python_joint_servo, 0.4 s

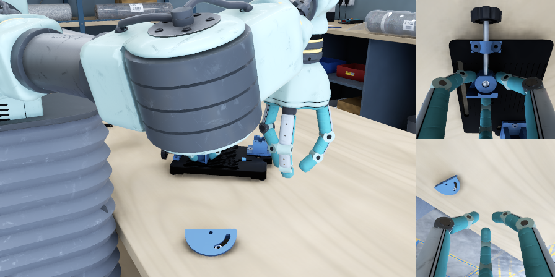R joints 89 73 -75 113 -131 129 -106, 406 -404 199, 0 0 -100, 18 -98 0, 26, tips 0 -21 147, 18 11 146, -18 11 146. L joints 73 18 -81 94 -145 118 118, 482 45 41, -4 2 -100, 11 99 2, 37, tips 0 27 146, 24 -13 147, -22 -12 146. Torso joints 302. Base. Camera 47 -841 438, 43 84 -34, 89 -46 -1
right.servo_j([1.555, 1.266, -1.309, 1.968, -2.289, 2.253, -1.853])
right.gripper.move(0.026)
right.move_thumb(0.000, -0.021, 0.147)
right.move_index(0.018, 0.011, 0.146)
right.move_middle(-0.018, 0.011, 0.146)
left.servo_j([1.272, 0.310, -1.417, 1.636, -2.523, 2.063, 2.054])
left.gripper.move(0.037)
left.move_thumb(0.000, 0.027, 0.146)
left.move_index(0.024, -0.013, 0.147)
left.move_middle(-0.022, -0.012, 0.146)
torso.move(0.302)
base.move(0.000, 0.000, 0.000)

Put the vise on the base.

right.move_index(0.018, 0.010, 0.146)
right.move_middle(-0.017, 0.010, 0.146)
left.servo_j([1.272, 0.309, -1.419, 1.633, -2.522, 2.065, 2.052])
left.gripper.move(0.044)
left.move_thumb(0.000, 0.030, 0.145)
left.move_index(0.027, -0.015, 0.147)
left.move_middle(-0.025, -0.015, 0.146)
